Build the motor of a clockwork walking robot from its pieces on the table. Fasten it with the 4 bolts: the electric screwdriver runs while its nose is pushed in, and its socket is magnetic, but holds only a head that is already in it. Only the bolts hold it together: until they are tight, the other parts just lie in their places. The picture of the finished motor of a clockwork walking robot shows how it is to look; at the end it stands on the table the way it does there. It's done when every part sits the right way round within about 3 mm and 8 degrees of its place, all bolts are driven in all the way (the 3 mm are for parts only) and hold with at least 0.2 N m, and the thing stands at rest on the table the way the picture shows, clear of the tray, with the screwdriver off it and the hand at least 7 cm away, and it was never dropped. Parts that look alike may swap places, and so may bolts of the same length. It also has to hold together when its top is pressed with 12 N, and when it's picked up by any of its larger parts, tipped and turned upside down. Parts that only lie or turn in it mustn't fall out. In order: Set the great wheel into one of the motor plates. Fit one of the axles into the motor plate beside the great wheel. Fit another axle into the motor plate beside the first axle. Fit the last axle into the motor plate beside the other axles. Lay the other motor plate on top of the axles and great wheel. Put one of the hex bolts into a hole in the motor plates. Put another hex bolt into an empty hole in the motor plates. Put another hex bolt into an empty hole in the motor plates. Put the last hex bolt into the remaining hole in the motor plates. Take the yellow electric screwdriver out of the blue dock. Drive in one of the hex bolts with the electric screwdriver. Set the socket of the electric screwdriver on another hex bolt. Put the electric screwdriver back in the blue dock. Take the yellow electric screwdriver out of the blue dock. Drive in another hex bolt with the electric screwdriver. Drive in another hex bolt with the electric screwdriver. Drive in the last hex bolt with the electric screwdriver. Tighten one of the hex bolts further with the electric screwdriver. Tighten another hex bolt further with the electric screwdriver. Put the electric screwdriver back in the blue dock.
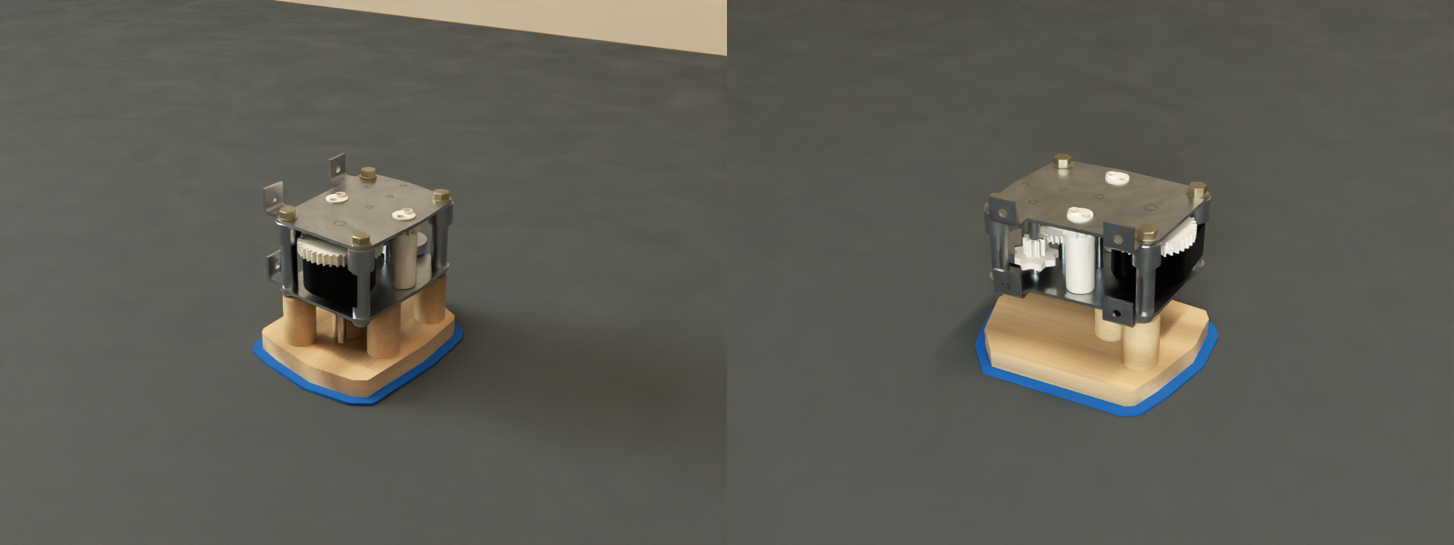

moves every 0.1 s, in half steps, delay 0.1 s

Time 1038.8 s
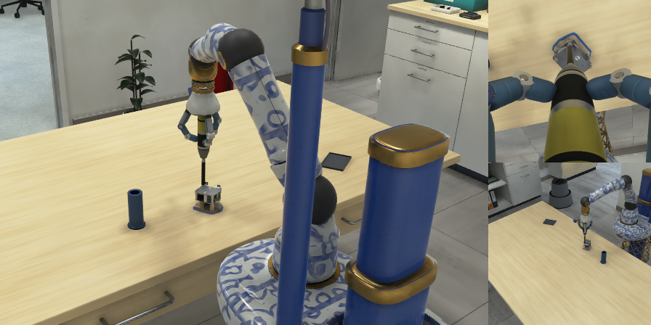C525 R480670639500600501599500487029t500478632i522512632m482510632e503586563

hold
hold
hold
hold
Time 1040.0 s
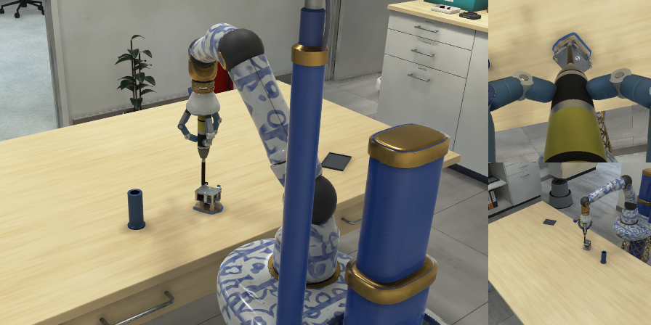C525 R480670639500600501599500487029t500478632i522512632m482510632e503586563

R502498500500468498500
R502498498500460500500
R502500498500458500500
R500500500500458500500
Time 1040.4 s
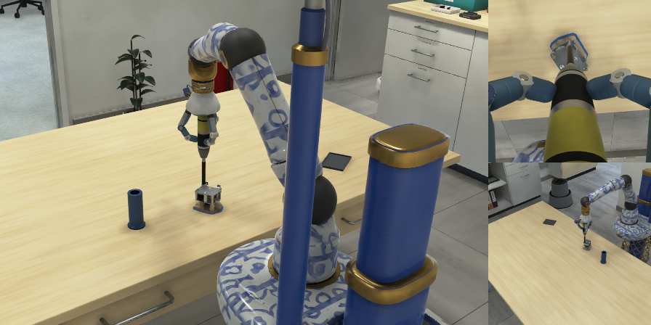C525 R480670639501600501600499507029t500479632i522512632m482510632e504585564

R502498500500458498500
R502498500502458498500
R502498500502458500500
R502500500500458500500
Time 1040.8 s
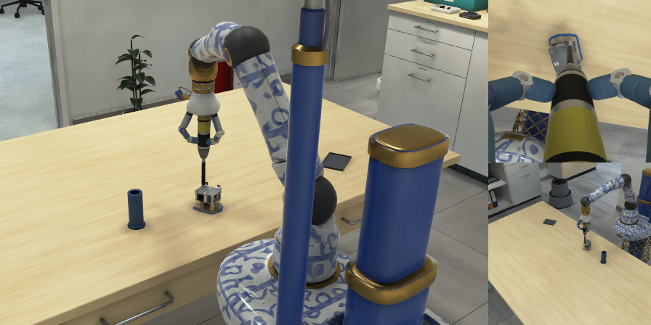C525 R480670638501600502592499538029t500478632i522512632m482510632e506585564

R502500500500460500500
R502500500500460500500
R502500500500460498500
R502500500502458498500
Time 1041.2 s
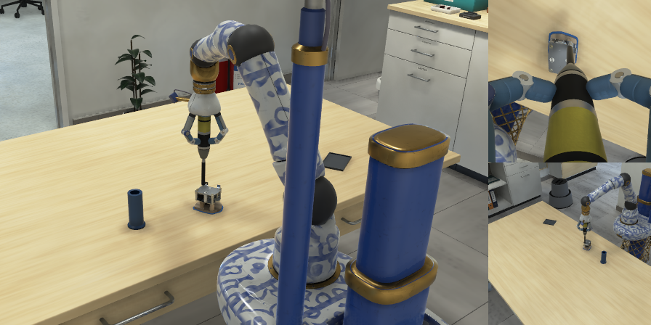C525 R480670638500600502576499565029t500478632i522512632m482510632e509584565

R502498500502458500500
R502498502500460500500
R500500502500462500500
R500500500500476500500
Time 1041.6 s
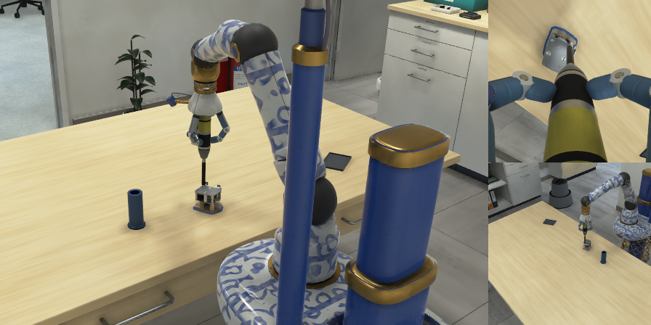C525 R480670639499600502553499585029t500478632i522512632m482510632e510583565

R500498500502492500500
hold
Rm519490485
hold
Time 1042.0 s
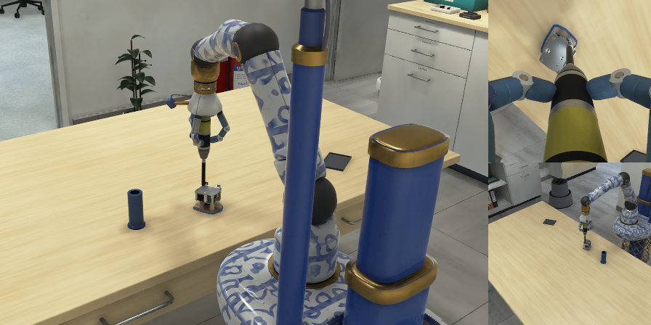C525 R480670639499600502543499590029t500478632i522512632m482509632e511583566

hold
hold
hold
hold
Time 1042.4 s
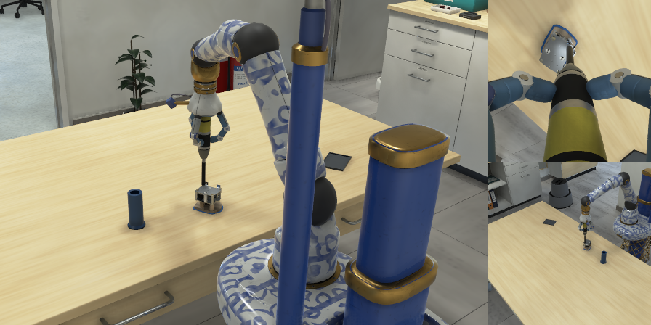C525 R480670639499600502543499590029t500478632i522512632m482510632e511583566

hold
hold
hold
hold
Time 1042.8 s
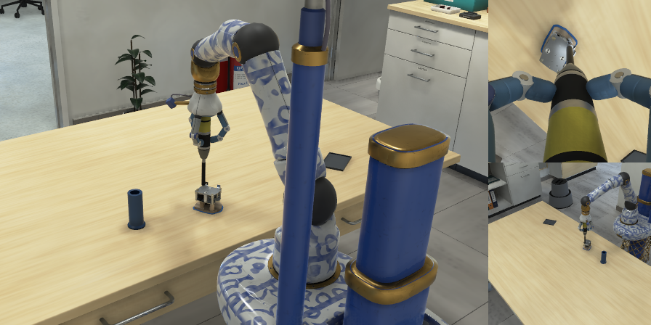C525 R480670639499600502543499590029t500478632i522512632m482510632e511583566

hold
hold
hold
hold
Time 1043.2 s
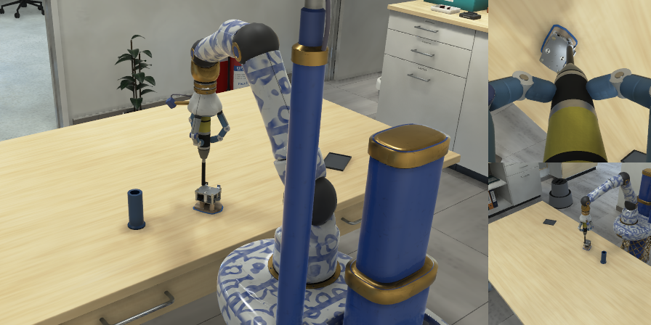C525 R480670639499600502543499590029t500478632i522512632m482510632e511583566

hold
hold
hold
hold
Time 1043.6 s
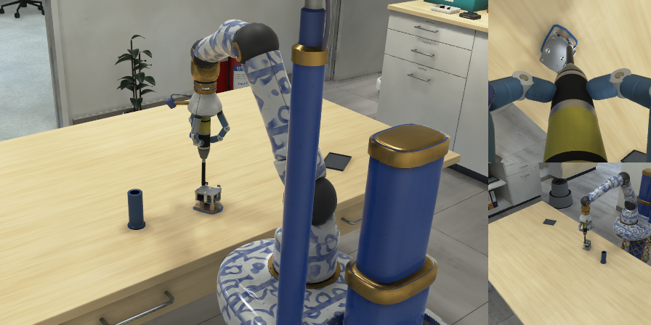C525 R480670639499600502543499590029t500478632i522512632m482510632e511583566

hold
hold
hold
hold
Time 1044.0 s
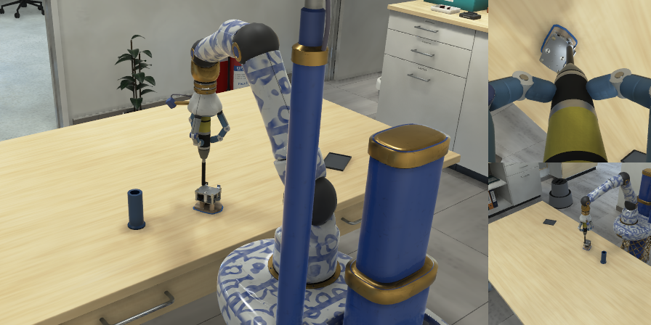C525 R480670639499600502543499590029t500478632i522512632m482510632e511583566

hold
hold
hold
hold
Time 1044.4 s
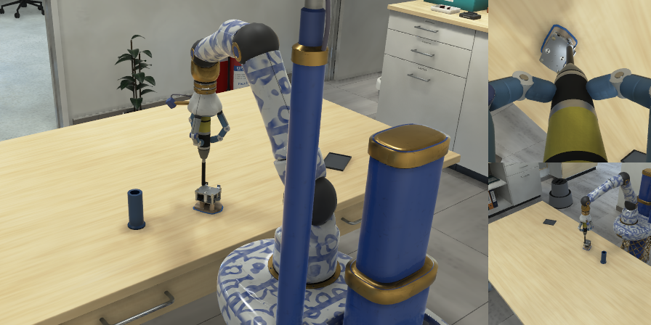C525 R480670639499600502543499590029t500478632i522512632m482510632e511583566

hold
hold
hold
hold
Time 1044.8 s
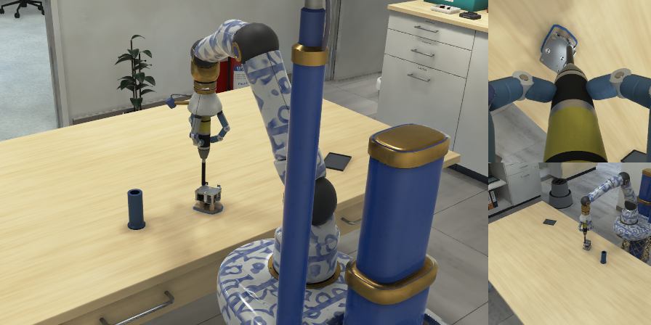C525 R480670639499600502543499590029t500478632i522512632m482510632e511583566

hold
hold
hold
hold
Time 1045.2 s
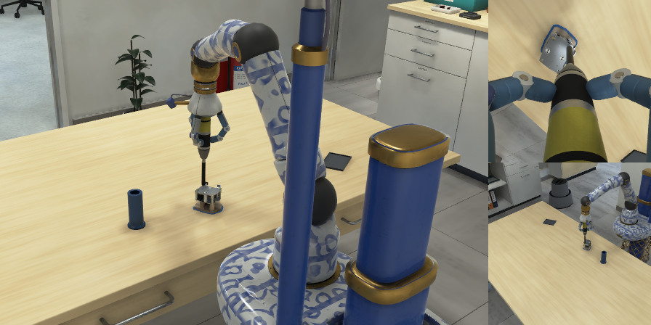C525 R480670639499600502543499590029t500478632i522512632m482510632e511583566

hold
hold
hold
hold
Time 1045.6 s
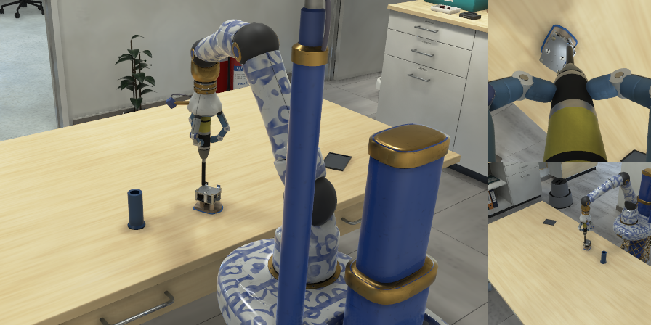C525 R480670639499600502543499590029t500478632i522512632m482510632e511583566

hold
hold
hold
hold
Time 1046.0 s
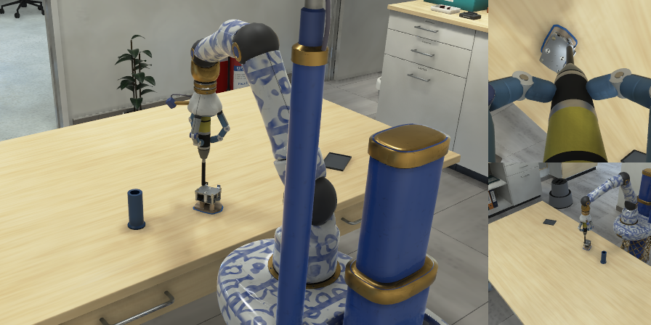C525 R480670639499600502543499590029t500478632i522512632m482510632e511583566

Ri482487486
hold
hold
hold
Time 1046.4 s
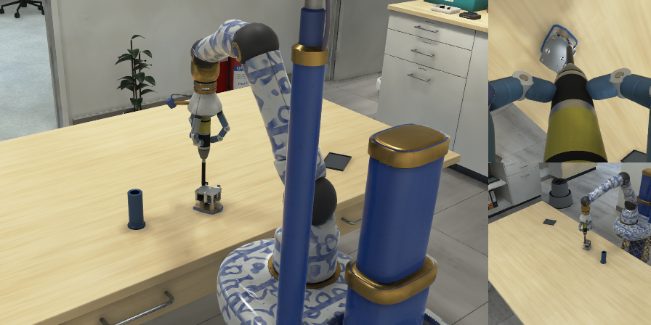C525 R480670639499600502543499590029t500478632i522512632m482510632e511583566

hold
hold
hold
hold
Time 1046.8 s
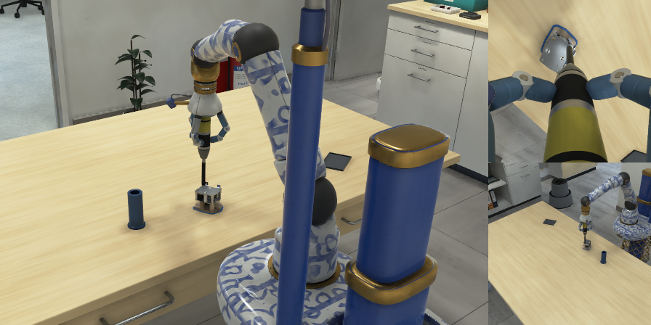C525 R480670639499600502543499590029t500478632i522512632m482510632e511583566

hold
hold
hold
hold
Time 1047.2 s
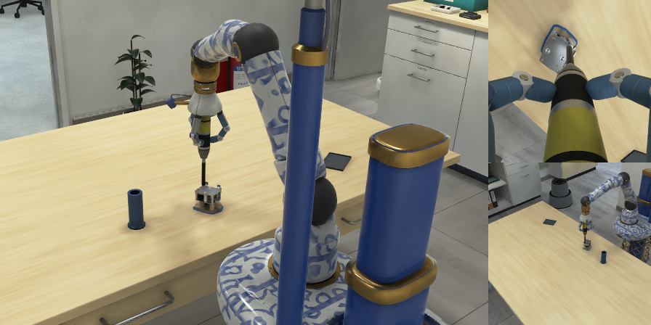C525 R480670639499600502543499590029t500478632i522511632m482510632e511583566

hold
hold
hold
hold
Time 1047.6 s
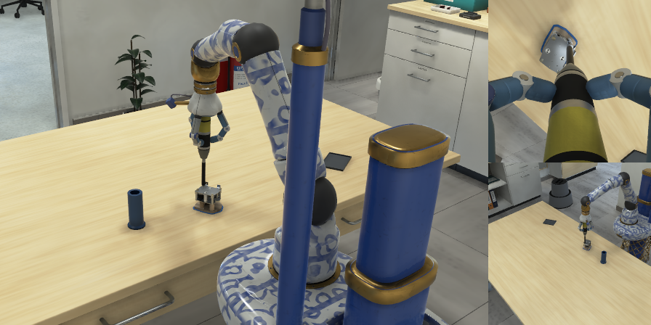C525 R480670639499600502543499590029t500478632i522511632m482510632e511583566

hold
hold
hold
hold
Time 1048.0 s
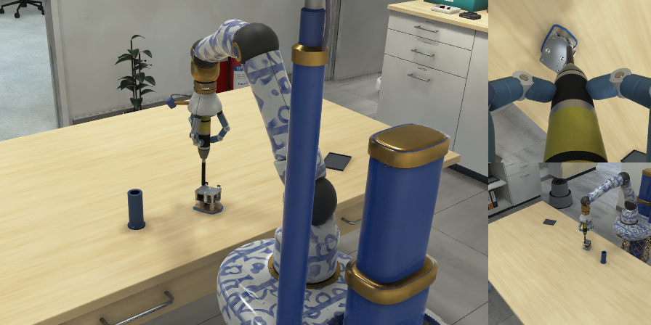C525 R480670639499600502543499590029t500478632i522511632m482510632e511583566

hold
hold
hold
hold
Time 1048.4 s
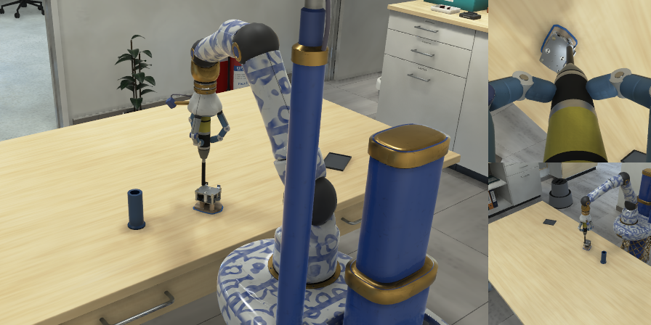C525 R480670639499600502543499590029t500478632i522511632m482510632e511583566

hold
hold
Ri481488486
hold
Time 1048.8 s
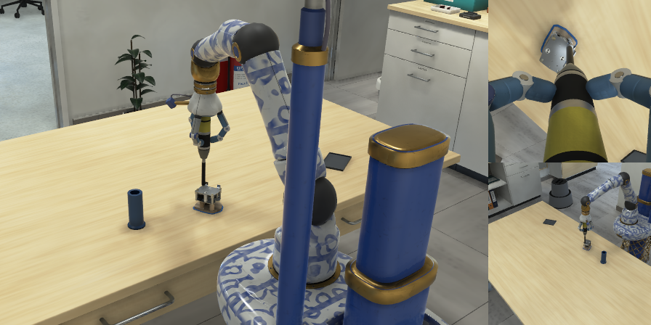C525 R480670639499600502543499590029t500478632i522511632m482510632e511583566

hold
hold
R501498496504500499500
R500498490508500500500
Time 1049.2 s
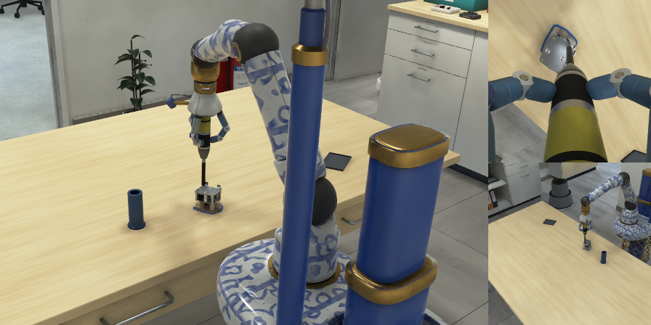C525 R480670639499600502543499590029t500478632i522512632m482510632e511583566

R500498484512500501500
R502498480516500500500
R502500474520500500500
R503500470524500501500
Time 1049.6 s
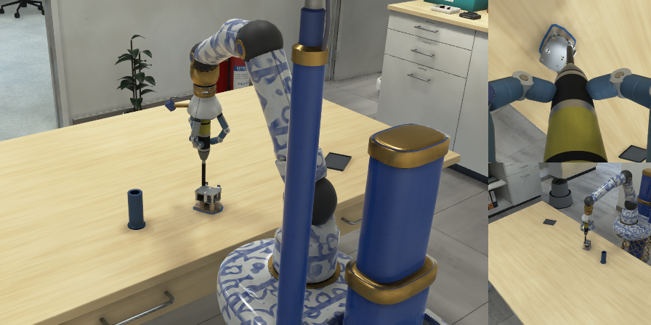C525 R480670636499600510543491590029t500478632i522512632m482510632e513580560

R503502468526500502500
R503504466526500502500
R503506466526500502500
R501508469524500501500
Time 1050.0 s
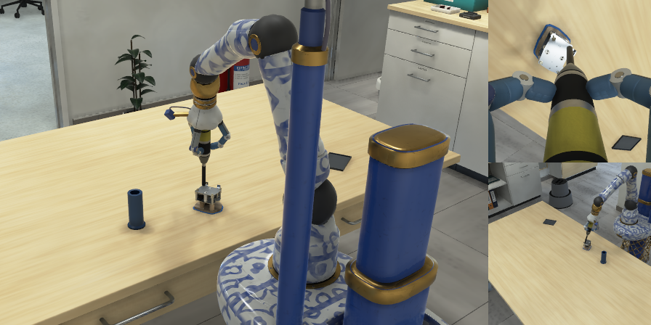C525 R481671629498596528544475587029t500478632i522512632m482510632e520575550

R502506474520500500500
R500506480516500500500
R500504484512500501500
R498502489
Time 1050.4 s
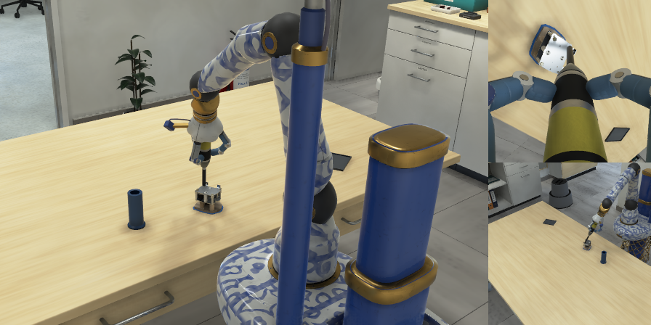C525 R481673624498590543544462582029t500479632i522512632m482510632e525573544

R499500494502500500500
R500498498
hold
hold
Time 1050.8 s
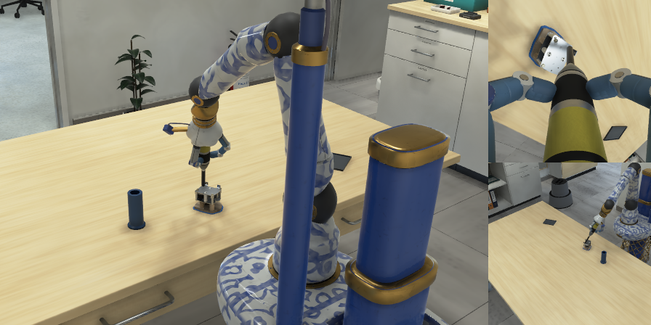C525 R481674623497589546544460580029t500479632i522512632m482510632e526573543

hold
hold
hold
hold
Rt500515489
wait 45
R502500498
hold
hold
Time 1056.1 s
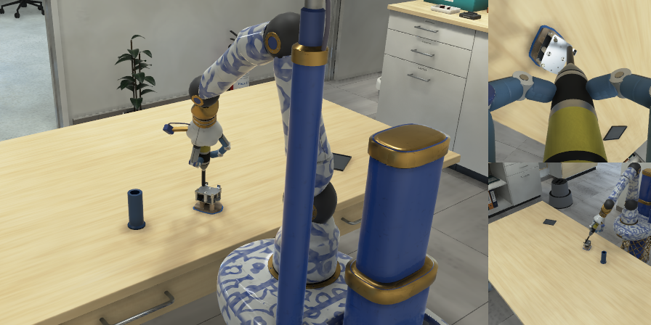C525 R481674623497589546544460580029t500479632i522511632m482510632e526573543

R500500500
Rm519489485
hold
hold
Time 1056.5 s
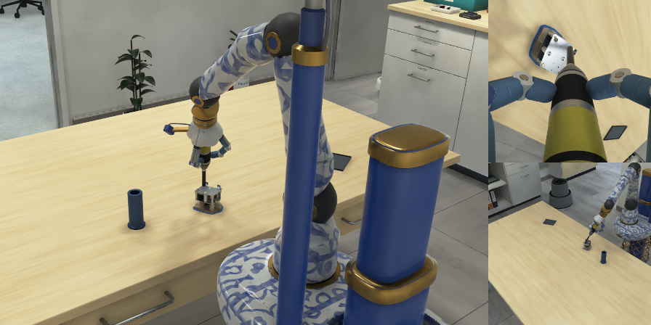C525 R481674623497589546544460580029t500479632i522512632m482510632e526573543

hold
hold
hold
hold
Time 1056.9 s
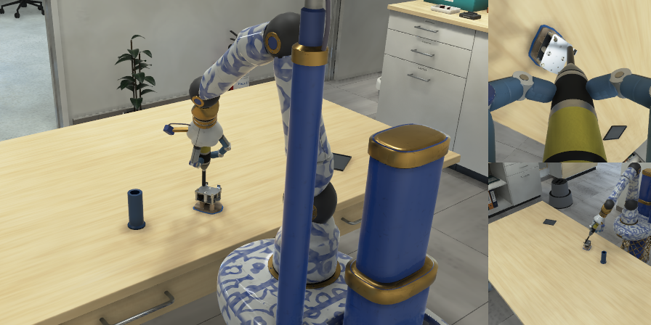C525 R481674623497589546544459580029t500479632i522512632m482510632e526573543

hold
hold
hold
hold
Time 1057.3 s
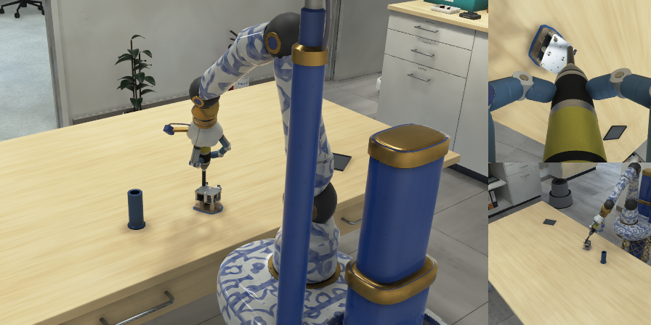C525 R481674623497589546544459580029t500479632i522512632m482510632e526573543

hold
Ri480489487
hold
hold
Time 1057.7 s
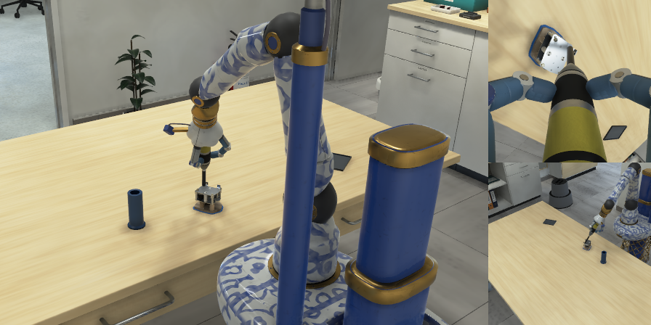C525 R481674623497589546544459580029t500479632i522512632m482510632e526573543

hold
hold
hold
hold
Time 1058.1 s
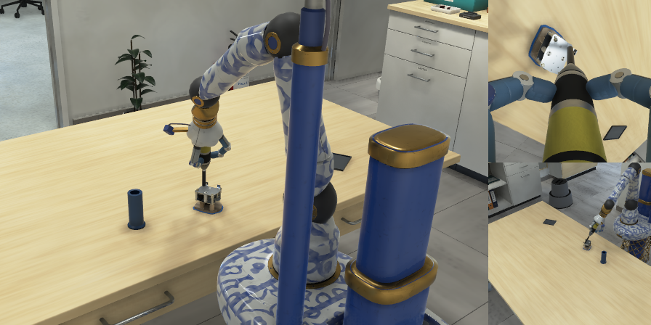C525 R481674623497589546544459580029t500479632i522512632m482510632e526573543

hold
hold
hold
hold
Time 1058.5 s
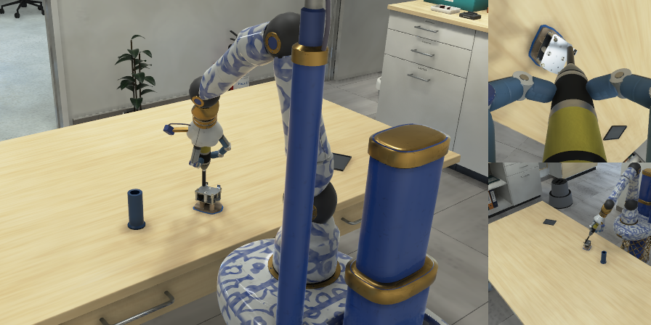C525 R481674623497589546544459580029t500479632i522512632m482510632e526573543

hold
Ri481488486
hold
hold
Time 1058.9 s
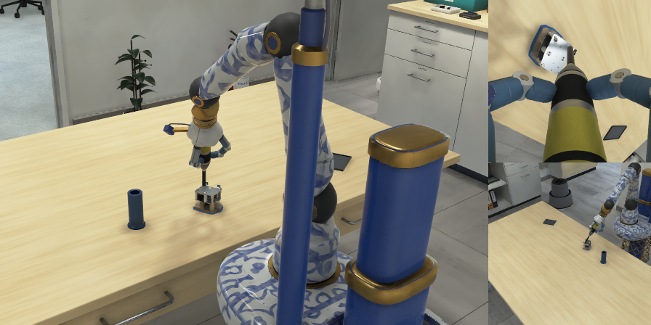C525 R481674623497589546544459580029t500479632i522512632m482510632e526573543

hold
R502498502
R501496504498500500500
R501494506494500499500
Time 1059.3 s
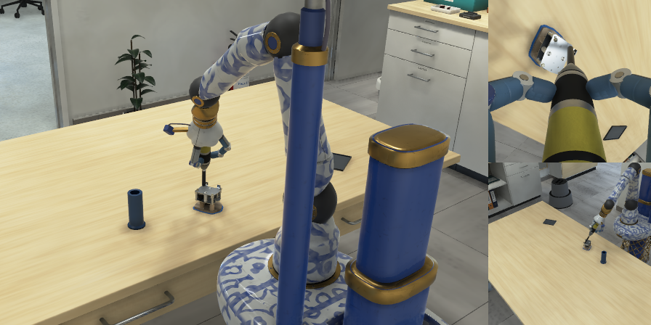C525 R481674623497589546544459580029t500478632i522512632m482510632e526573543

R499492514488500499500
R499488524480500500500
R499484533472500498500
R496484538470500497500
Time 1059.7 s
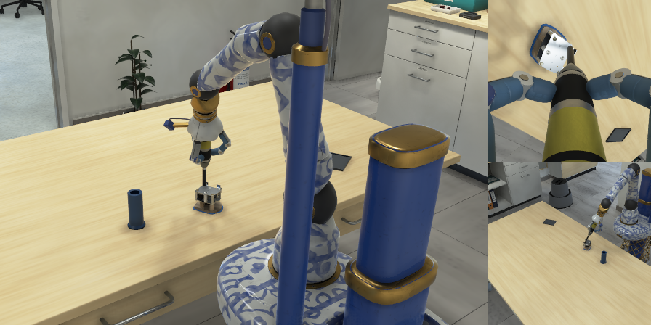C525 R481673626498592538544466583029t500478632i522512632m482510632e523574545

R495488540469500499500
R498490538469500499500
R499490534473500500500
R497494530478500499500e465528548
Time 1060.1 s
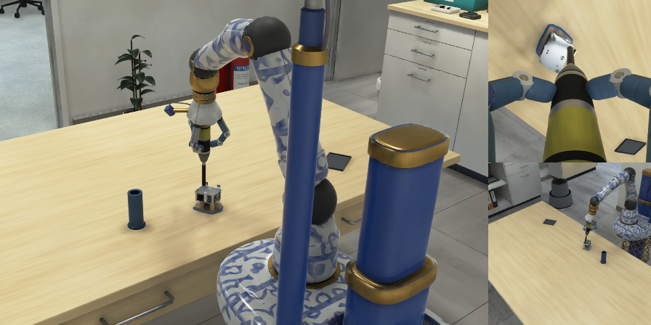C525 R480670634499599516543486589029t500479632i522511632m482509632e515578556

R499496524482500500500
R499498516488500499500
R502498511494500501500
hold
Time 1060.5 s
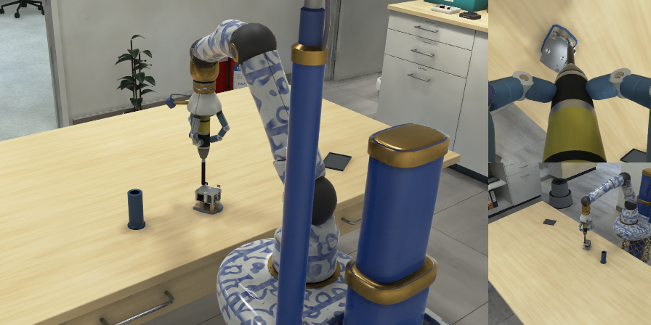C525 R480670639500600502543499590029t500479632i522511632m482509632e509584565

R500498500500500500500
hold
hold
Rm520490484
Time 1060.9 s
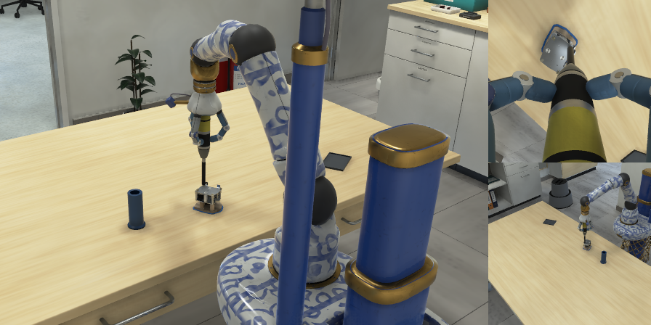C525 R480670639500600500543500590029t500479632i522511632m482509632e509584566

hold
hold
hold
hold
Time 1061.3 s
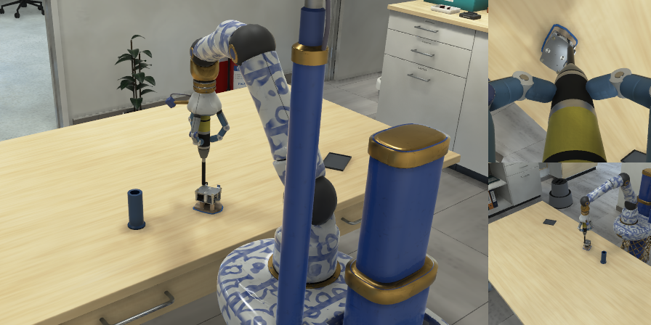C525 R480670639500600500543500590029t500479632i522511632m482510632e509584566

hold
Ri480489486
hold
hold
